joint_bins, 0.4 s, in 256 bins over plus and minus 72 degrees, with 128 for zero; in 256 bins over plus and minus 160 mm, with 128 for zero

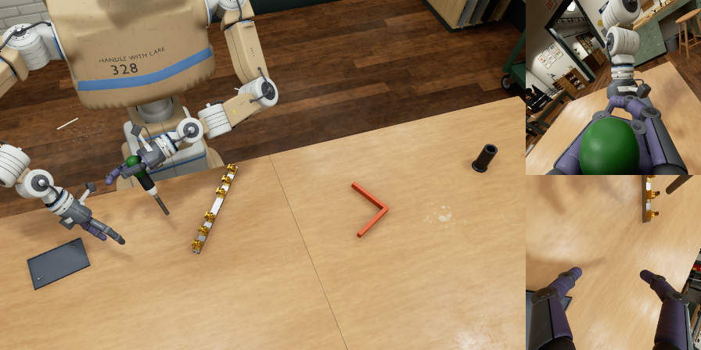R joints 86 56 -93 102 -46 -2 95, 493 -240 87, 39 46 -80, 65 47 60, 88, tips 0 -56 147, 0 48 147. L joints 55 3 -58 88 -31 -11 112, 431 -192 234, 22 -96 -14, -86 -12 -50, 0, tips 0 2 139, 0 18 63. Torso joints 427. Base. Camera 1153 -101 1131, -54 24 -81, 39 92 1

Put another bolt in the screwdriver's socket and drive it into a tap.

146 122 108 108 113 144 55 113 128 137 126 128 116 117 130 132 111 143 127 126 103 0 128 128 128 128 128 128 128 128 128 128
